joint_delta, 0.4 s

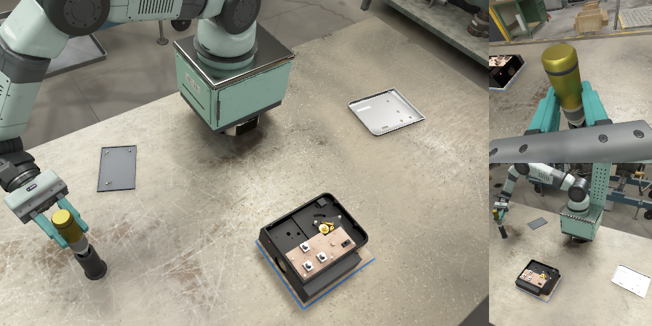R joints 82 65 -4 80 74 82 34, 255 -537 181, 91 24 -34, 26 -97 0, 33. Camera 662 -489 829, -46 40 -80, 57 82 8

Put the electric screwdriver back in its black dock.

R501503501499501500499467
